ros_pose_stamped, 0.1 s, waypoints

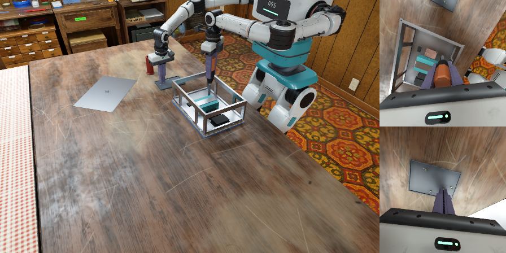R 596 -265 776, 1 -7 -100, 99 10 0, 2. L 450 1 911, 0 -1 -100, -85 -53 0, 34. Base. Camera 1041 936 1522, -35 -68 -65, -89 46 0
right_pose: {position: {x: 0.5959, y: -0.2648, z: 0.7758}, orientation: {x: 0.670, y: 0.741, z: -0.021, w: 0.026}}
right_gripper: {position: 0.0018}
left_pose: {position: {x: 0.4498, y: 0.0012, z: 0.9109}, orientation: {x: 0.875, y: -0.485, z: 0.004, w: 0.003}}
left_gripper: {position: 0.0338}
base: {forward: 0.0000, left: 0.0000, turn_left: 0.000}

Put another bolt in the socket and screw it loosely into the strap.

right_pose: {position: {x: 0.5960, y: -0.2651, z: 0.7741}, orientation: {x: 0.670, y: 0.741, z: -0.024, w: 0.024}}
right_gripper: {position: 0.0000}
left_pose: {position: {x: 0.4499, y: 0.0014, z: 0.9066}, orientation: {x: 0.874, y: -0.485, z: 0.003, w: 0.004}}
left_gripper: {position: 0.0238}
base: {forward: -0.0001, left: 0.0000, turn_left: 0.000}
